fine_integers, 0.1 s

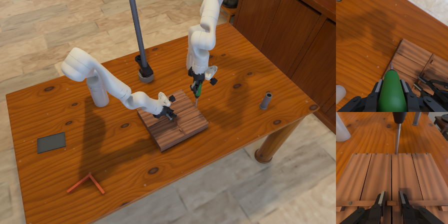R 391 -9 850, -3 64 -77, 100 5 0, 28. L 395 137 988, 1 2 -100, 50 -86 -1, 37. Camera 1078 -391 1966, -51 27 -82, 45 89 1
39095,-934,84978,-17632,-18610,-6382,2784,39526,13709,98782,-30145,-8140,-243,3652

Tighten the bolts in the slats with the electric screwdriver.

39096,-933,84980,-17623,-18608,-6387,2784,39440,13752,99082,-30165,-8002,-229,0
